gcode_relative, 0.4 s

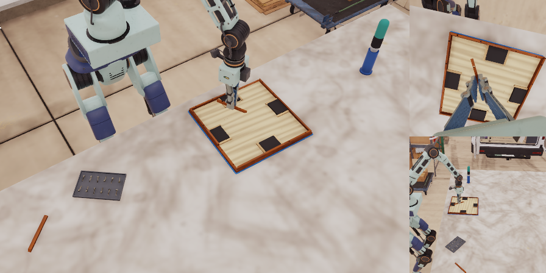R 445 232 80, 0 0 -100, -44 90 -1, 5. Base. Camera 1208 -375 1099, -53 34 -78, 56 83 -1

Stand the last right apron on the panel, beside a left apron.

G91 G1 X-47.8 Y72.6 Z-0.9 A0.1 B0.2 C30.9 S0.0
